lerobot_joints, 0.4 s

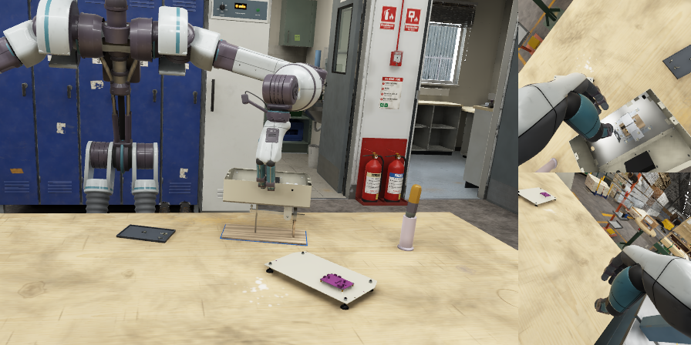R joints 39 60 -16 123 63 -74 9, 598 -303 274, 0 0 -100, 87 50 0, 47, tips 21 24 153, 30 91 155, 6 92 154. L joints 51 75 -40 111 75 -84 13, 527 460 204, -49 15 -86, -82 25 51, 34, tips 21 -31 153, 30 -85 154, 5 -85 155. Torso joints 519. Base. Camera 1784 187 532, -95 19 -24, 18 98 6
{"right_j1.pos": 38.5, "right_j2.pos": 59.5, "right_j3.pos": -16.4, "right_j4.pos": 123.4, "right_j5.pos": 63.3, "right_j6.pos": -74.4, "right_j7.pos": 9.4, "right_grip.pos": 39, "right_thumb_x.pos": 21.3, "right_thumb_y.pos": 24.2, "right_thumb_z.pos": 153.4, "right_index_x.pos": 29.6, "right_index_y.pos": 90.9, "right_index_z.pos": 154.6, "right_middle_x.pos": 6.0, "right_middle_y.pos": 91.7, "right_middle_z.pos": 154.2, "left_j1.pos": 51.3, "left_j2.pos": 74.9, "left_j3.pos": -40.0, "left_j4.pos": 111.1, "left_j5.pos": 74.9, "left_j6.pos": -84.0, "left_j7.pos": 13.3, "left_grip.pos": 28, "left_thumb_x.pos": 20.9, "left_thumb_y.pos": -30.8, "left_thumb_z.pos": 153.0, "left_index_x.pos": 29.9, "left_index_y.pos": -85.2, "left_index_z.pos": 154.3, "left_middle_x.pos": 5.4, "left_middle_y.pos": -84.9, "left_middle_z.pos": 154.7, "t1.pos": 518.9, "forward.pos": 0.0, "left.pos": 0.0, "turn_left.pos": 0.0}

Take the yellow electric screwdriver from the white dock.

{"right_j1.pos": 38.5, "right_j2.pos": 59.5, "right_j3.pos": -16.5, "right_j4.pos": 123.3, "right_j5.pos": 63.2, "right_j6.pos": -74.4, "right_j7.pos": 9.4, "right_grip.pos": 39, "right_thumb_x.pos": 21.1, "right_thumb_y.pos": 24.1, "right_thumb_z.pos": 152.8, "right_index_x.pos": 29.6, "right_index_y.pos": 90.4, "right_index_z.pos": 154.8, "right_middle_x.pos": 6.0, "right_middle_y.pos": 91.7, "right_middle_z.pos": 154.1, "left_j1.pos": 54.7, "left_j2.pos": 75.6, "left_j3.pos": -39.4, "left_j4.pos": 112.0, "left_j5.pos": 77.5, "left_j6.pos": -87.6, "left_j7.pos": 13.8, "left_grip.pos": 29, "left_thumb_x.pos": 21.1, "left_thumb_y.pos": -30.5, "left_thumb_z.pos": 153.0, "left_index_x.pos": 29.9, "left_index_y.pos": -85.3, "left_index_z.pos": 154.2, "left_middle_x.pos": 5.5, "left_middle_y.pos": -84.9, "left_middle_z.pos": 154.7, "t1.pos": 519.3, "forward.pos": 0.0, "left.pos": 0.0, "turn_left.pos": 0.0}
